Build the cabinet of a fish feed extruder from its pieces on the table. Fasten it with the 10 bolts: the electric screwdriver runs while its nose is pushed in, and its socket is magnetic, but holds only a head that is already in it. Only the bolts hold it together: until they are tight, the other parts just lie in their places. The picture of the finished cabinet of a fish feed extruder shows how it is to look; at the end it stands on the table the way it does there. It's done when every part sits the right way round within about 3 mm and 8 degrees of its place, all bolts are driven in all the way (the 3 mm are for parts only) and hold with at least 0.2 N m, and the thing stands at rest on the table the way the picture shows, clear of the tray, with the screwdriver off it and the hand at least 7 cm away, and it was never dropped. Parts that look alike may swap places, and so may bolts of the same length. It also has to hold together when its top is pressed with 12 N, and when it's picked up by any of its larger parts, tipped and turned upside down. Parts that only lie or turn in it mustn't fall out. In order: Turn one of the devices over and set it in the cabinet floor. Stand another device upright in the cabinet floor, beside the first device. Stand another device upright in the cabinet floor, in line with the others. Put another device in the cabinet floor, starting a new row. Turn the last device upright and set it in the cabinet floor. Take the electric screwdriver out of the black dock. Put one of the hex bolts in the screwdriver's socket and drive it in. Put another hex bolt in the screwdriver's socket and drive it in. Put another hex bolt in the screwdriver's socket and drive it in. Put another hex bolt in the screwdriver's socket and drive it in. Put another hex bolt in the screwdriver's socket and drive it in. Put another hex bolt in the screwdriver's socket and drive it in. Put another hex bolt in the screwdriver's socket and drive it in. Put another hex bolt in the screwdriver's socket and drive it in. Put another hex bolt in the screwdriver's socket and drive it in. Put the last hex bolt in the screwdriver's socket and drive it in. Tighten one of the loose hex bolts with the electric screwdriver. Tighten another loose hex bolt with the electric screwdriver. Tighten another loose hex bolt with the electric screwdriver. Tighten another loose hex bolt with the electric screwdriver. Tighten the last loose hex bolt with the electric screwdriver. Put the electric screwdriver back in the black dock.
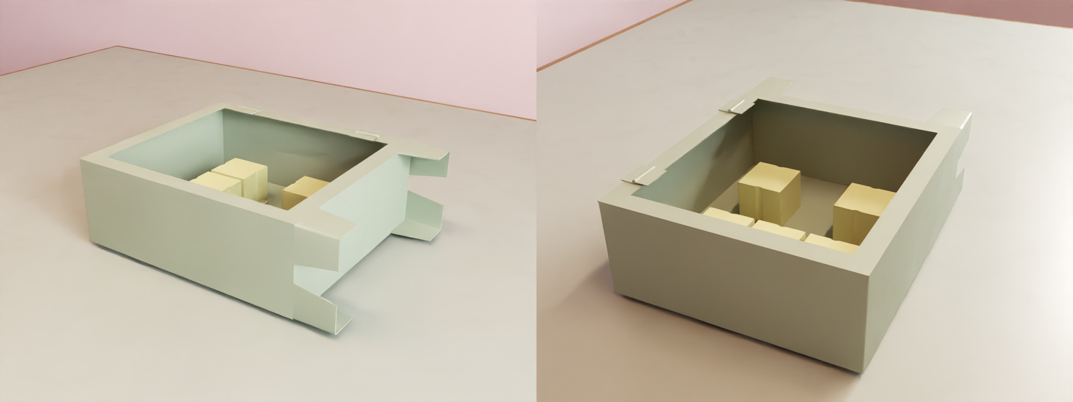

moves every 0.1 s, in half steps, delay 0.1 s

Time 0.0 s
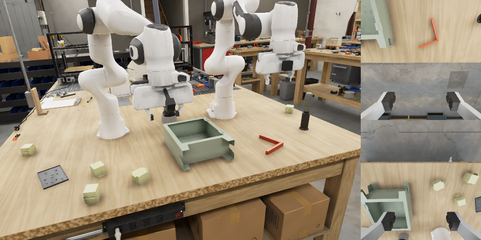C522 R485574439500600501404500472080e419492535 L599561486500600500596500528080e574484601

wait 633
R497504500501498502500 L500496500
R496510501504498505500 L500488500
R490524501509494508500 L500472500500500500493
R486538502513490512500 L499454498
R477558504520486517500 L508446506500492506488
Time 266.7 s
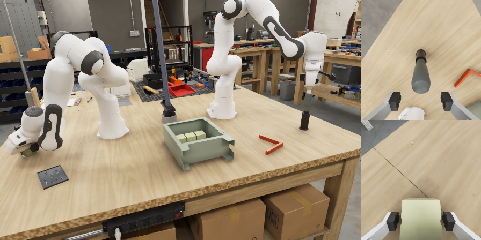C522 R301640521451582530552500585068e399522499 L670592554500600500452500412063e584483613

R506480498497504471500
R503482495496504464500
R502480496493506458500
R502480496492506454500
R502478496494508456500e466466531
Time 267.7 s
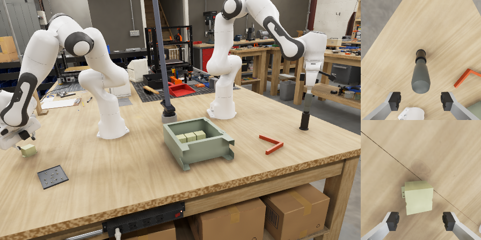C522 R303631519509597524551475582068e388505513 L670592554500600500452500412063e584483613

R502498499499502493500
hold
R499500498
hold
hold
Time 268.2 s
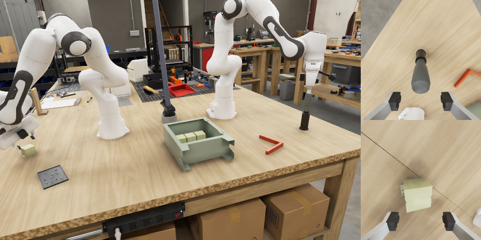C522 R303630519516596523550472582068e386504514 L670592554500600500452500412063e584483613

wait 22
R500502500
R501508502
R503518503
R504528502
R503534503
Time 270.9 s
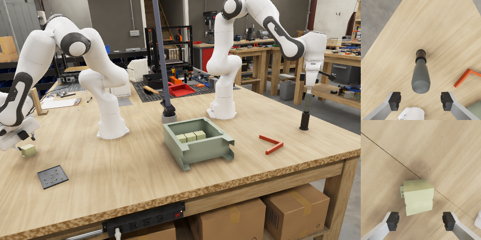C522 R303632519516596523550472582068e385505513 L670592554500600500452500412063e584483613

R501530504
R500520506
R500510503
hold
hold
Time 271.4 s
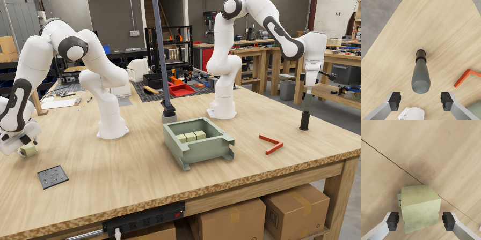C522 R303638520516596523550472582068e382509510 L670592554500600500452500412063e584483613

R500498500500500500495
hold
hold
R500500500500500500495
hold
R500500500500500500495
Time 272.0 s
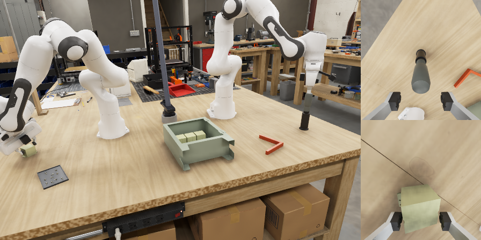C522 R303638520516596523550472582058e382509510 L670592554500600500452500412063e584483613

hold
R500500500500500500495
hold
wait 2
R500500500498500501495
hold
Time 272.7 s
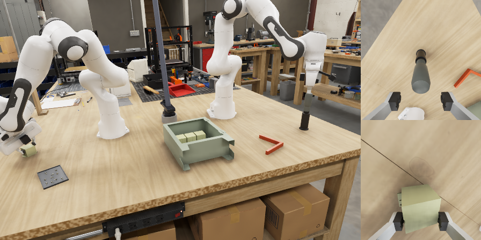C522 R303638520516596523550472582051e382509510 L670592554500600500452500412063e584483613

R500500500500500500500
hold
hold
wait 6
R500494500
R500484497
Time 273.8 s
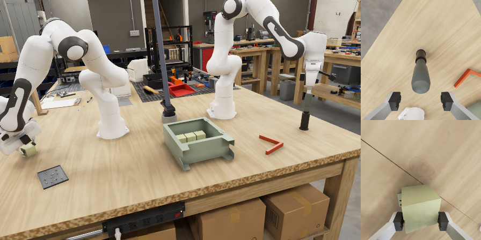C522 R303638520515596523550472582051e382509511 L670592554500600500452500412063e584483613

R502468496
R502452493500498500500
R509442474497486500500
R521442448496472498500e543466529
R532452426496460498500
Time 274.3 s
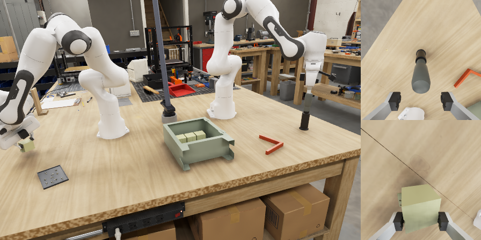C522 R304629517514596522547474584051e387502516 L670592554500600500452500412063e584483613

R538462412496454498500 L500500500
R540468405494450500500
R542470404494448500500 L500500500
R542474407496448498500
R543478406497448500500
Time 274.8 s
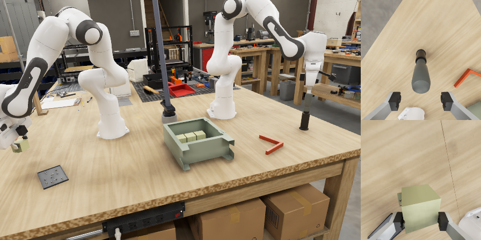C522 R314618495506597522508477597051e397496523 L670592554500600500452500412063e584483613

R545478401497448500500
R548476399497448500500
R564476414499452498500
R583478440499458498500
R594482462496466498500
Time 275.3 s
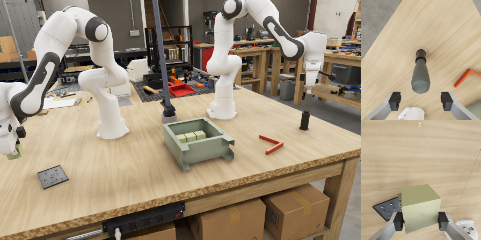C522 R327612470496598521462479590051e402494525 L670592554500600500452500412063e584483613

R600488475496470498500
R605494479497472497500e512478545
R607494477499472498500
R605494482499474498500
R604494483499474498500 L500500500
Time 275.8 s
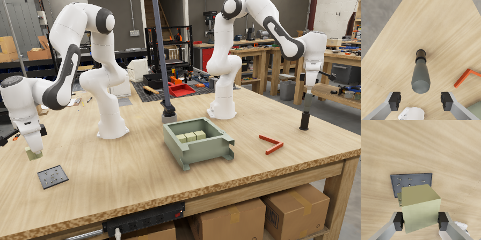C522 R354609462492598517437482576051e405488537 L670592554500600500452500412063e584483613

R602496484497472497500
R605494484499472498500
R606490486499472498500
R608488485499472498500
R606490483499472498500
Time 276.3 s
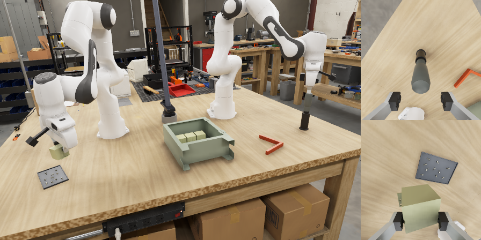C522 R382607458489598513420483558051e403485545 L670592554500600500452500412063e584483613

R604492483499472498500
R605494484500472500500
R607496487498474501500
R609496486498472501500
R605492484500472500500
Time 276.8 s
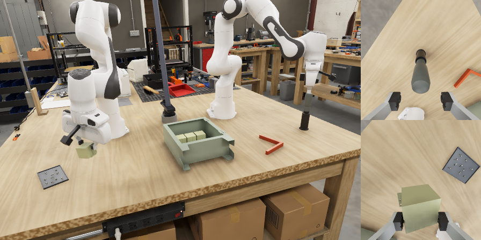C522 R410606454486599509408483536051e409486546 L670592554500600500452500412063e584483613

R604490490500470500500e541508502
R605490497499468498500
R602492518499464498500
R596494539499460498500
R592492556497458497500
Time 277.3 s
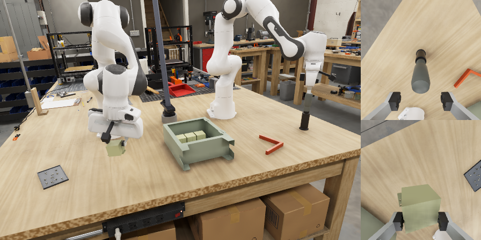C522 R438604454484599504402483508051e418487547 L670592554500600500452500412063e584483613

R588492564497458497500
R587492562499456498500
R588496557499456498500
R589498558499458498500
R590498563497458500500 L500500500
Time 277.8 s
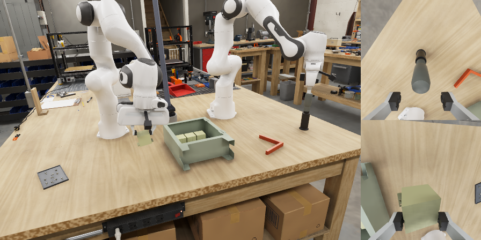C522 R462602469485599495406484469051e414485552 L670592554500600500452500412063e584483613

R590494563497456503500
R589490558498456501500
R589490553498456501500
R590494550497454503500
R584498547498450501500
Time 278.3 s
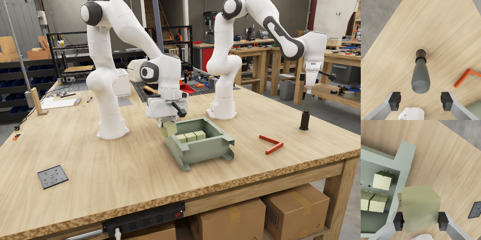C522 R485600485487598488427482435051e417485556 L670592554500600500452500412063e584483613

R576500543499446498500
R568502534497444497500
R563506531497444500500e530508514
R561508532497446500500
R563504533494446500500
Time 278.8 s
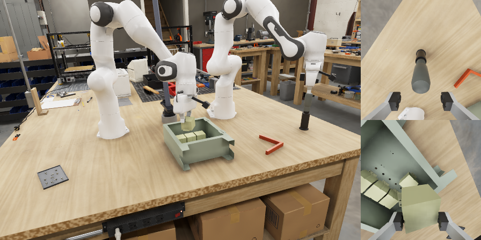C522 R505601495494598481467480408051e425487559 L670592554500600500452500412063e584483613

R564504532494446500500 L500500500
R566506531493446501500
R560516528493450501500
R552532527493454501500
R533554517494468500500
